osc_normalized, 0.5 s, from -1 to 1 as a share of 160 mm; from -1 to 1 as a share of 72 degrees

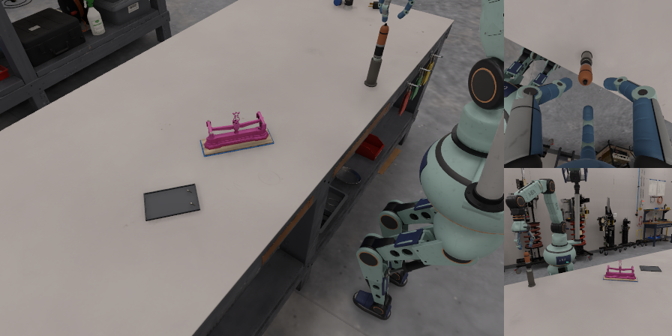R 369 -316 270, 0 0 -100, 0 -100 0, 54, tips 0 -35 147, 30 18 147, -30 18 146. Base. Camera -11 951 836, 42 -55 -73, -80 -60 -1

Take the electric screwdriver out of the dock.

[0.003, 0.003, -0.414, 0.000, 0.000, 0.000, 0.29, 0.000, 0.013, -0.001, -0.001, -0.005, -0.003, 0.005, -0.006, -0.001, 0.000, 0.000, 0.000]
